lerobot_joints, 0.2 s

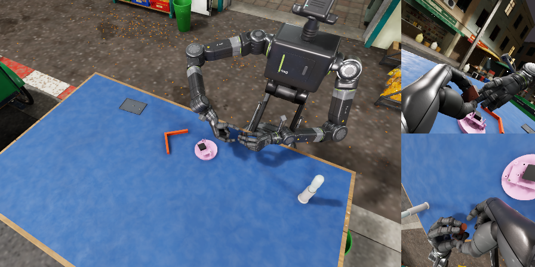R joints 83 55 -89 91 128 -57 78, 487 -130 166, -31 94 -16, 45 -1 -89, 30, tips 15 15 125, 15 78 126, 6 43 74, -10 40 66, -21 39 60. L joints 24 17 -45 104 16 -10 77, 476 -97 157, 16 -97 -16, -92 -9 -38, 18, tips 15 -29 124, 24 -61 125, 7 -63 126, -10 -41 63, -22 -40 58. Torso joints 251. Base. Camera 1128 43 1065, -51 -29 -81, -48 88 -1
{"right_j1.pos": 83.3, "right_j2.pos": 54.6, "right_j3.pos": -88.7, "right_j4.pos": 90.8, "right_j5.pos": 127.7, "right_j6.pos": -57.1, "right_j7.pos": 77.7, "right_grip.pos": 32, "right_thumb_x.pos": 15.0, "right_thumb_y.pos": 15.3, "right_thumb_z.pos": 124.6, "right_index_x.pos": 15.2, "right_index_y.pos": 78.4, "right_index_z.pos": 125.6, "right_middle_x.pos": 6.0, "right_middle_y.pos": 43.1, "right_middle_z.pos": 74.1, "right_ring_x.pos": -9.7, "right_ring_y.pos": 40.0, "right_ring_z.pos": 65.9, "right_little_x.pos": -21.3, "right_little_y.pos": 39.3, "right_little_z.pos": 59.6, "left_j1.pos": 23.9, "left_j2.pos": 17.0, "left_j3.pos": -44.7, "left_j4.pos": 104.4, "left_j5.pos": 16.1, "left_j6.pos": -9.9, "left_j7.pos": 76.7, "left_grip.pos": 19, "left_thumb_x.pos": 15.4, "left_thumb_y.pos": -29.1, "left_thumb_z.pos": 124.3, "left_index_x.pos": 23.7, "left_index_y.pos": -60.6, "left_index_z.pos": 125.4, "left_middle_x.pos": 6.7, "left_middle_y.pos": -63.2, "left_middle_z.pos": 125.6, "left_ring_x.pos": -9.8, "left_ring_y.pos": -40.5, "left_ring_z.pos": 63.5, "left_little_x.pos": -21.6, "left_little_y.pos": -39.7, "left_little_z.pos": 57.7, "t1.pos": 250.7, "forward.pos": 0.0, "left.pos": 0.0, "turn_left.pos": 0.0}

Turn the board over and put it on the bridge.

{"right_j1.pos": 83.3, "right_j2.pos": 54.6, "right_j3.pos": -88.7, "right_j4.pos": 90.8, "right_j5.pos": 127.7, "right_j6.pos": -57.1, "right_j7.pos": 77.7, "right_grip.pos": 32, "right_thumb_x.pos": 15.5, "right_thumb_y.pos": 14.9, "right_thumb_z.pos": 124.8, "right_index_x.pos": 15.2, "right_index_y.pos": 78.6, "right_index_z.pos": 125.7, "right_middle_x.pos": 6.0, "right_middle_y.pos": 43.2, "right_middle_z.pos": 73.7, "right_ring_x.pos": -9.7, "right_ring_y.pos": 40.1, "right_ring_z.pos": 65.7, "right_little_x.pos": -21.1, "right_little_y.pos": 39.4, "right_little_z.pos": 59.3, "left_j1.pos": 24.0, "left_j2.pos": 17.0, "left_j3.pos": -44.7, "left_j4.pos": 104.4, "left_j5.pos": 16.1, "left_j6.pos": -9.9, "left_j7.pos": 76.7, "left_grip.pos": 3, "left_thumb_x.pos": 15.5, "left_thumb_y.pos": -33.2, "left_thumb_z.pos": 123.2, "left_index_x.pos": 23.1, "left_index_y.pos": -59.2, "left_index_z.pos": 124.8, "left_middle_x.pos": 6.6, "left_middle_y.pos": -62.0, "left_middle_z.pos": 125.1, "left_ring_x.pos": -9.8, "left_ring_y.pos": -41.0, "left_ring_z.pos": 62.5, "left_little_x.pos": -21.0, "left_little_y.pos": -39.7, "left_little_z.pos": 56.6, "t1.pos": 250.7, "forward.pos": 0.0, "left.pos": -0.1, "turn_left.pos": 0.0}
